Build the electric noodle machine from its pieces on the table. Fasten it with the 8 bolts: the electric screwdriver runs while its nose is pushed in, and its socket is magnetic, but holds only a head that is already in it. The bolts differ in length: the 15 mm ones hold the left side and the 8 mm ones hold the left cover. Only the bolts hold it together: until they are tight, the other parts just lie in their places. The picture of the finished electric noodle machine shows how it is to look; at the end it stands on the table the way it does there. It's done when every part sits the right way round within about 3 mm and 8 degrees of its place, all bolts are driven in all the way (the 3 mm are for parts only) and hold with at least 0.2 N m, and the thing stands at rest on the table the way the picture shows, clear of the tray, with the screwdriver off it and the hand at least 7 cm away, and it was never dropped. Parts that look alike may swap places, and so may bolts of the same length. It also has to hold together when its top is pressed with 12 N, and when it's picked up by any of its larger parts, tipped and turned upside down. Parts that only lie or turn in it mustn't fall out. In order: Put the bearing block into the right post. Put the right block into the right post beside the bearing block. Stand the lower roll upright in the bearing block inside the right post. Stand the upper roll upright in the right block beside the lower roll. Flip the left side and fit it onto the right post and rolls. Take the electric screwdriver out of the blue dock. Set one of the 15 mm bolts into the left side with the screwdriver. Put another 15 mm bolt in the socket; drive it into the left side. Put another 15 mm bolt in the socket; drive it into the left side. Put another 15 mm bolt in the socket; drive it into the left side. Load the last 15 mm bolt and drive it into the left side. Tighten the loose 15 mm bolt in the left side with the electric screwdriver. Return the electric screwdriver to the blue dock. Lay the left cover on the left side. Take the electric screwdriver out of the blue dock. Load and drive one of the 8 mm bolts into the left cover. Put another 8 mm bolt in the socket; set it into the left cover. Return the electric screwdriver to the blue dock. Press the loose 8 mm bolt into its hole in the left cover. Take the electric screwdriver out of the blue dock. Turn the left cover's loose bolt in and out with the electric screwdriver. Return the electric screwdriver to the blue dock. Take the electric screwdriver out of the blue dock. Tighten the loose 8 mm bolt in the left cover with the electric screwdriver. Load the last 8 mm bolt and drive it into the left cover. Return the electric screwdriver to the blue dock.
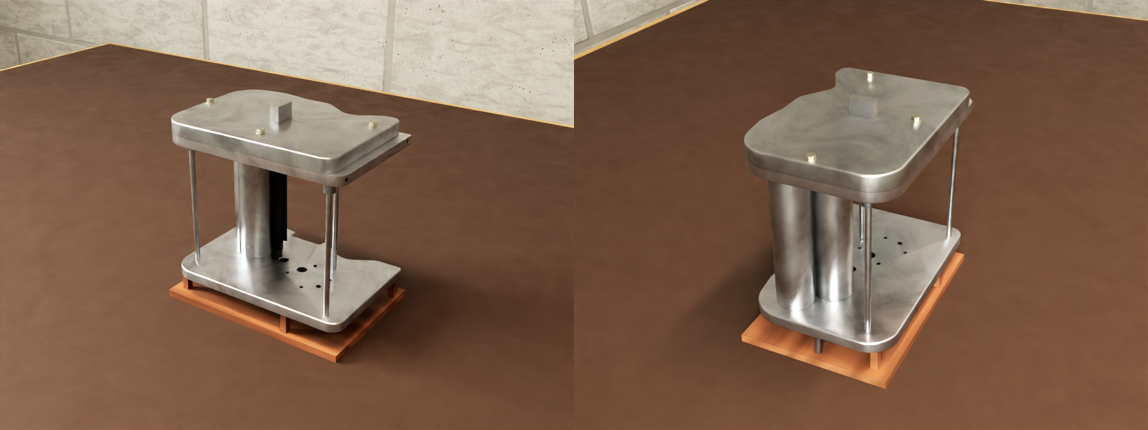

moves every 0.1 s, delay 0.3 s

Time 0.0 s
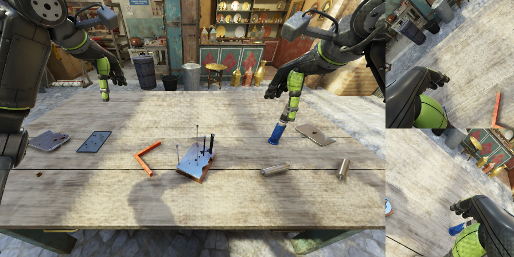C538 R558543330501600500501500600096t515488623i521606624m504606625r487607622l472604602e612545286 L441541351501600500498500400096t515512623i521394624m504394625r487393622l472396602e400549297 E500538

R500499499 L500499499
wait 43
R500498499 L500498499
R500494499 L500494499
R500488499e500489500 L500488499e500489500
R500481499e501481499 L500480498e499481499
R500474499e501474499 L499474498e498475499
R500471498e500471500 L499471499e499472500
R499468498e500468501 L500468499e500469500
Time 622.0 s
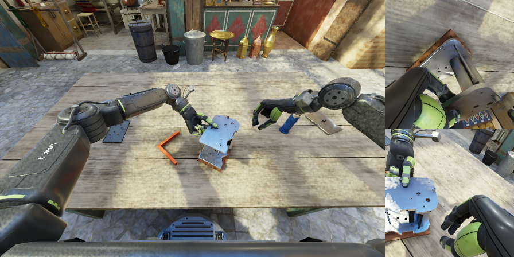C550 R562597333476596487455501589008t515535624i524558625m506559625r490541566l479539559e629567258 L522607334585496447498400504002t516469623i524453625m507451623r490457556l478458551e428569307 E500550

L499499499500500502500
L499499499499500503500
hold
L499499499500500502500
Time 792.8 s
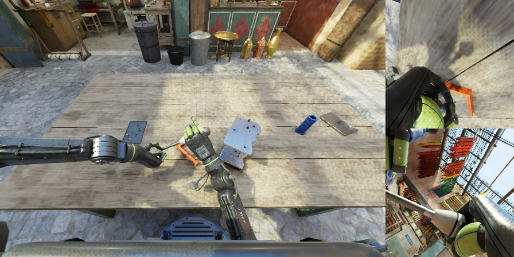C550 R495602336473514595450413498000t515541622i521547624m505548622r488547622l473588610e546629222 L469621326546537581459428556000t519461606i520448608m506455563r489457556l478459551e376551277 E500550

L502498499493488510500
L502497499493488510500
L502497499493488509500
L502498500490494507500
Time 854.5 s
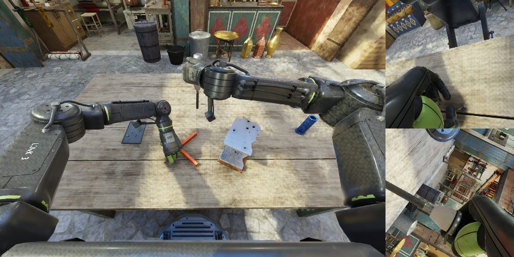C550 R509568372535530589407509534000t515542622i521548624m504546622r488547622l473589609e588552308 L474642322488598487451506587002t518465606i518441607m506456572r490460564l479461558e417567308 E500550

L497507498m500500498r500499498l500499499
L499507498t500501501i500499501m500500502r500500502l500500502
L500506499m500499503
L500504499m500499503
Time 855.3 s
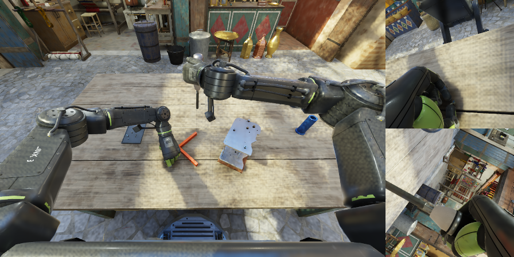C550 R509568372535530589407509534000t515542622i521548624m504546622r488547622l473589609e588552308 L471648321488598487454506588002t518465606i518441608m506455572r490460563l479460558e418571307 E500550

L500503499
Lm500501501
L500503499i500501500m500501501
Lt499501502
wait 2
Lt498502502
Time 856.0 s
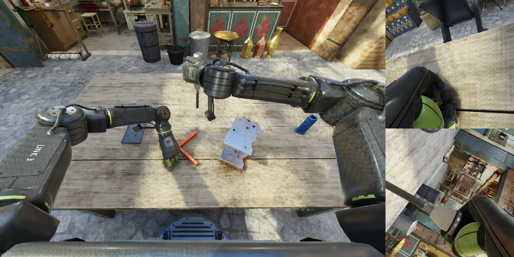C550 R512563371535530589407509534000t515542622i521548624m504546622r488547622l473589609e591547307 L475644321488599488454505588000t518464605i519441608m506457574r490460566l478461560e421565307 E500550

Li499501500
Lt498503503
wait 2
Lt498503503
L500502499t498501503i500503500
Lt499497502i501505500
L500502499t500497501i501505500
Li501505500
Lt499497500
hold
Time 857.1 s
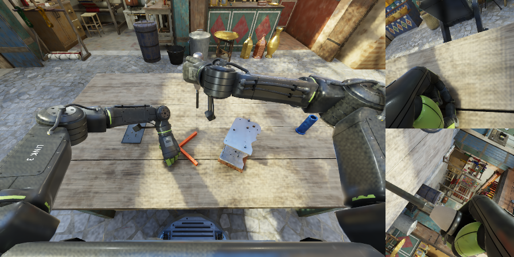C550 R512563371535530589407509534000t515542622i521548624m504546622r488547622l473589609e591547307 L475643321488599488454505588000t518462606i519445608m506457574r490460566l478461560e421565307 E500550

Lt499501500i500502499r500500499
Lt500500499i500502498m500500498r500500497l501500498
Lm500500497
Li500501499m500500497r500500497l501500497
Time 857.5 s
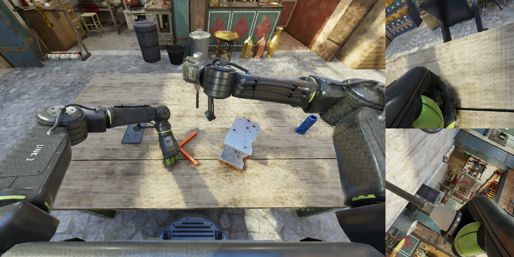C550 R512563371536530589407509534000t515542622i521548624m504546622r488547622l473589609e591547307 L475643321488599488454505588000t518461606i519448608m506457574r490460566l478461560e421565307 E500550

Lm500500497r500500497
Lm500500497l500499498
Lr499499498
Ll500499499
hold
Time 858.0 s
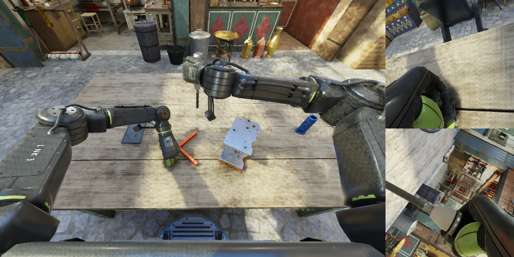C550 R512563371536530589407509534000t515542622i521548624m504546622r488547622l473589609e591547307 L475644321488599488454505588000t518462605i519448607m507457570r491460562l479461556e421565307 E500550

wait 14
Lt500498500i500503499m500499499r500500499l500500499
Lm500499498
Lr500499498l500500498
Lm500500498
hold
L500500498
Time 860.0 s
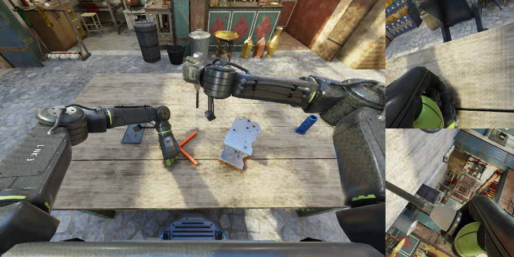C550 R512563371535530589407509534000t515542622i521548624m504546622r488547622l473589609e591547307 L475644321488599488454505588000t518462605i519449607m507456567r490459560l478460554e421565307 E500550

L500498498
L500497499t501497499
L500496499t501496499i501503498
L500494499
L500492499i501504498m500500499r500500499l500499499
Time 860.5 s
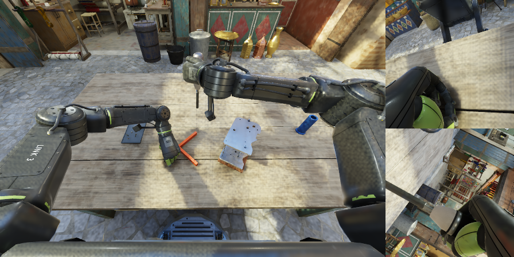C550 R512563371536530589407509534000t515542622i521548624m504546622r488547622l473589609e591547307 L475643321488598488454505589000t518462605i519449608m507456566r490458559l478460553e421565307 E500550

L500489500t500496498m500499498r500499498
Rt509523489 L500487500500499501500l500499498
L500486500499497501500r500499498
L500487500498496502500m500500499
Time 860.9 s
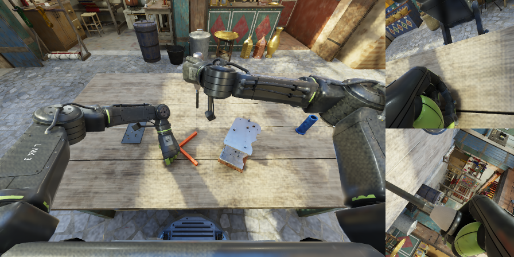C550 R512563371535530589407509534000t515542622i521548624m504546622r488547622l473589609e591547307 L475641321488598488454505588000t518461606i520449608m507456565r490458558l478459553e421564307 E500550

Rt509523490 L499489500498495502500
L499492500497494502500
L499495501497493503500
L499498501496492503500
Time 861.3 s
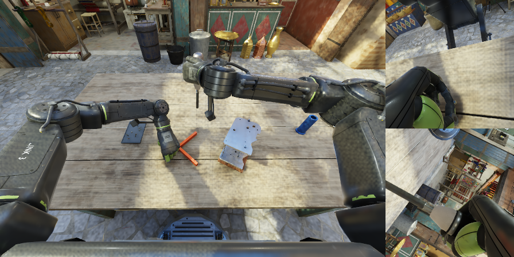C550 R512563371535530589407509534000t515542622i521548625m504546622r488547622l473589609e591547307 L474635321486598485449506586000t518461606i520449608m507455563r490457556l478458551e419561307 E500550

L499498500496492503500
L499497501497492503500e501498500
L500496501497492502500
L500497501497492502500t501496498
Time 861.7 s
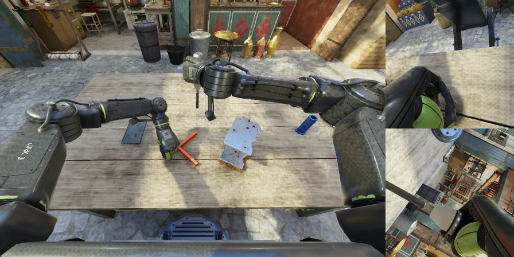C550 R512563371536530589407509534000t515542623i521548624m504546622r488547622l473589609e591547307 L474634322485596479440508580000t518461606i520449608m507455563r490457556l478458551e419562307 E500550

L499498501496492503500
L499496501496492503500
L499497501497492503500
L498497501497492503500
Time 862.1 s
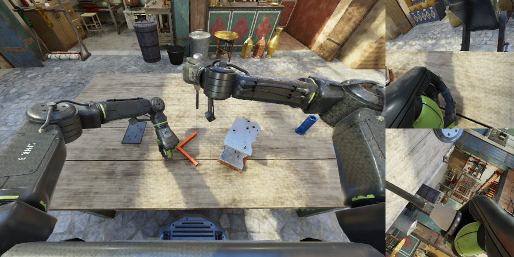C550 R509568372535530589407509534000t515542623i521548624m504546622r488547622l473589609e588552308 L470639323484595472431510572000t518461606i520449608m507455563r490457556l478458551e416567308 E500550

L498497501497492503500
L499497500497492503500
L499497500497492502500
L499497501496492502500
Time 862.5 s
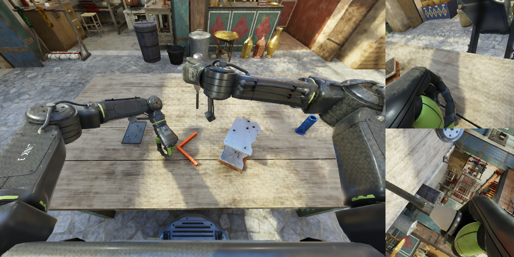C550 R509568372535530589407509534000t515542623i521548624m504546622r488547622l473589609e588552308 L469637324484592465423510562000t518461606i520449608m507455563r490457556l478458551e415567307 E500550

L499497501496492503500e501498501
L499497501497492503500
L499497501497492503500
L499497501497492503500
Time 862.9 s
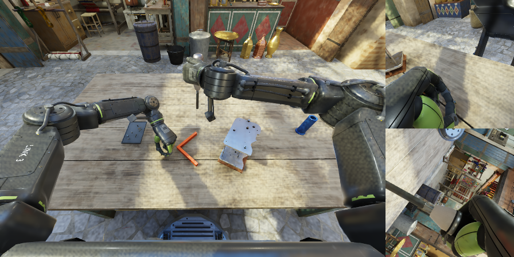C550 R507564372536530588407509535000t515542623i521548624m504546622r488547622l473589609e587549308 L468633325485590458415510552000t518461606i520449608m507455563r490457556l478458551e413564307 E500550

L499498501497492503500
L499498502496492502500
L499498501496492502500
L499497501497492503500
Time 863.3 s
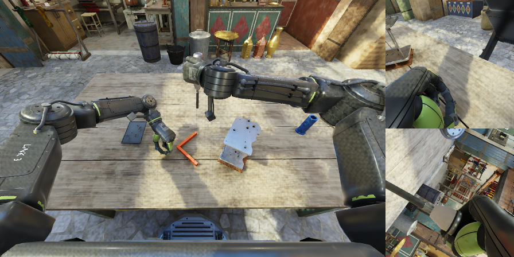C550 R509567372535530589407509534000t515542623i521548624m504546622r488547622l473589609e588552308 L468635325486587452409508541000t518461606i520449608m507455563r490457556l478458551e413566306 E500550

L498497501497492503500
L499497501497492503500
L499497501496492503500
L499497501496493503500
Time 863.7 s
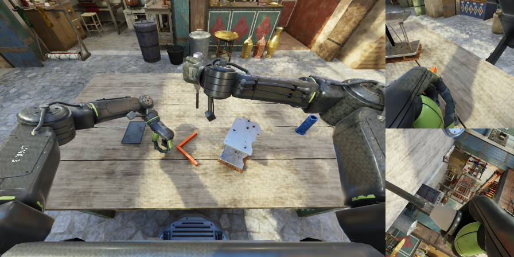C550 R508564372536530588407509535000t515542623i521548624m504546622r488547622l473589609e587548307 L467631326489584446405507530000t518461606i520449608m507455563r490457556l478458551e411563307 E500550

L498497501497492502500
L498498501497492502500e495505496
L498498501497492503500
L498498500496492503500
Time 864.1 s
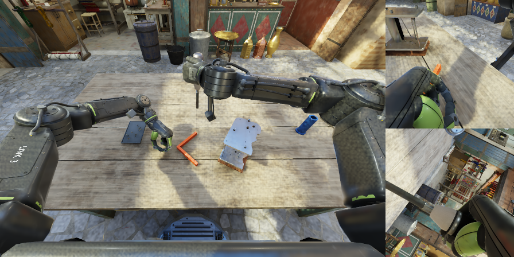C550 R508564372536530588407509535000t515542623i521548624m504546622r488547622l473589609e587548308 L466630327492580440402504519000t518461606i520449608m507455563r490457556l478458551e409564306 E500550

L498497501497492503500
L498497501497492503500e496505497
L499497501497492503500
L499497500496492502500
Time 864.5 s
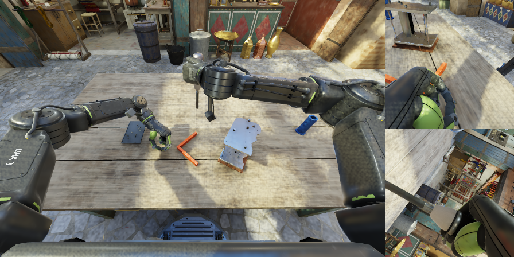C550 R508564372536530588407509535000t515542623i521548624m504546622r488547622l473589609e587549308 L465630328497576436400501506000t518461606i520449608m507455563r490457556l478458551e407565305 E500550

L499497500496492502500
L499497501497492503500
L499497501497493503500
L499496501497492503500
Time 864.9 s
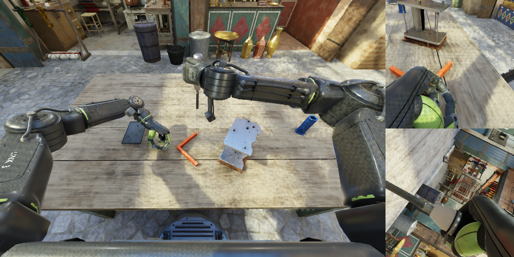C550 R508565372536530588407509535000t515542623i521548624m504546622r488547622l473589609e587549308 L465629328502573431400497494000t518461606i520449608m507455563r490457556l478458551e405566303 E500550

L498496501496492503500
L498496500496492503500
L499498500497492503500
L499498500497492503500
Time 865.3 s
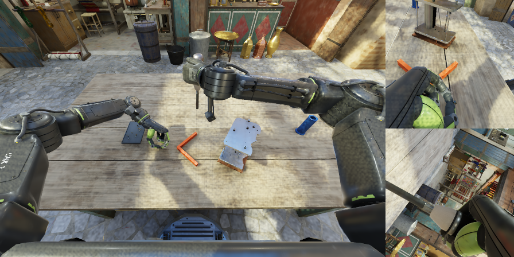C550 R508564372536530588407509535000t515542623i521548624m504546622r488547622l473589609e587549308 L464628329507570428402492483000t518461606i520449608m507455563r490457556l478458551e402566302 E500550

L498497500497492503500
L499497500497492502500e495504496
L499498500496492502500
L499498500496492503500
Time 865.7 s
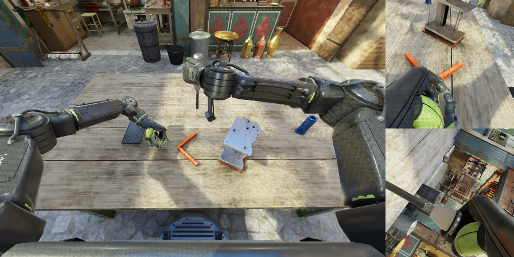C550 R508564372536530588407509535000t515542623i521548624m504546622r488547622l473589609e587549308 L464627330513566426405487472000t518461606i520449608m507455563r490457556l478458551e400565300 E500550

L499497500497492503500
L499496500497492503500
L499497500496492503500
L499497500496492503500
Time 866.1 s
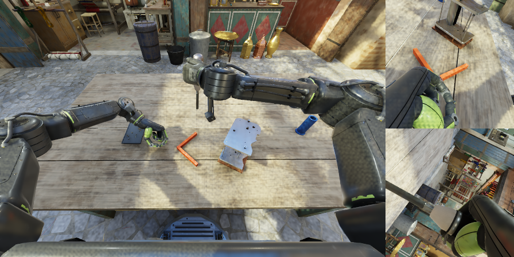C550 R508565372536530588407509535000t515542623i521548624m504546622r488547622l473589609e587549308 L463627330520562424410481461000t518461606i520449608m507455563r490457556l478458551e397565298 E500550

L499497500497492503500
L498497501497492503500
L499497500497493502500
L499497501497492502500
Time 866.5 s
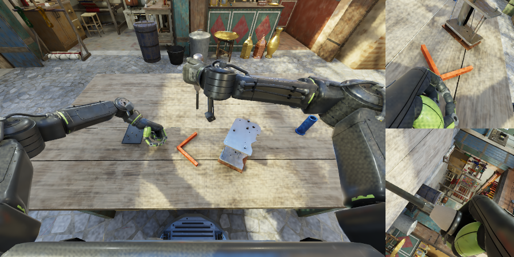C550 R508565372536530588407509535000t515542623i521548624m504546622r488547622l473589609e587549308 L463626330526559424416475452000t518461606i520449608m507455563r490457556l478458551e395564297 E500550

L498497501496492503500
L498496500496492503500
L499497500497492503500
L498497501497492503500
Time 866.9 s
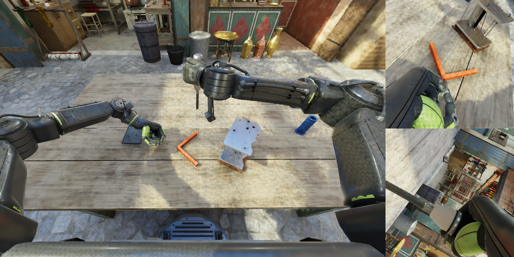C550 R508565372536530588407509535000t515542623i521548624m504546622r488547622l473589609e587549308 L462625331532557424423470444000t518461606i520449608m507455563r490457556l478458551e393563295 E500550

L498497501497492503500t501496498
L499497500496492503500
L499497499496492503500
L499497499497492503500
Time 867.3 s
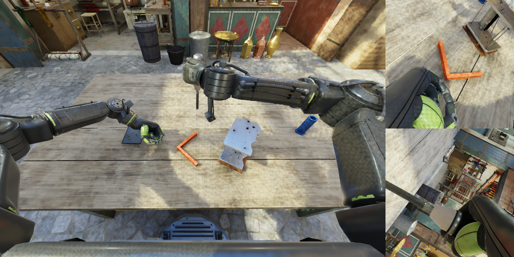C550 R508565372536530588407509535000t515542623i521548624m504546622r488547622l473589609e587549308 L461624332539554426431463437000t518461606i520449608m507455563r490457556l478458551e390562293 E500550

L499497500497492503500
L500497500497494502500
hold
L501498499500499500500
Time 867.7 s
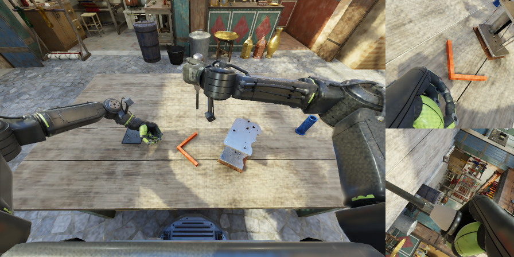C550 R508565372536530588407509535000t515542623i521548624m504546622r488547622l473589609e587549308 L461623332546552428441457432000t519461606i520449608m507455563r490457556l478458551e388560291 E500550

hold
hold
hold
hold
